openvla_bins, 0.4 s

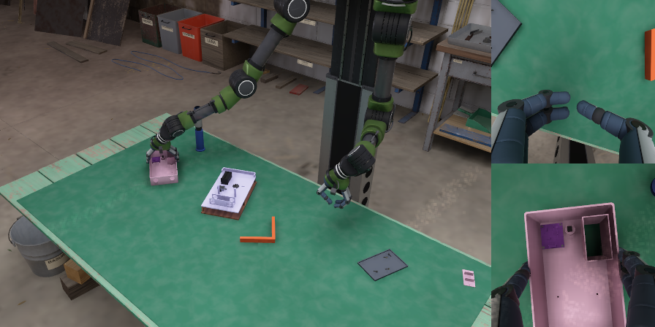R -385 -19 2203, -5 60 80, 99 -10 13, 117, tips 0 -67 146, 12 66 147, -12 67 147. L 324 153 1755, -1 83 56, -92 -23 32, 8, tips 0 13 130, 12 -12 131, -12 -12 131. Base. Camera 1231, -1 -84 -55

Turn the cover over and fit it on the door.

140 95 94 109 151 120 206 128 128 128 128 128 128 128 128 128 95 103 129 136 118 175 17 128 128 128 128 128 128 128 128 128 128 128 128
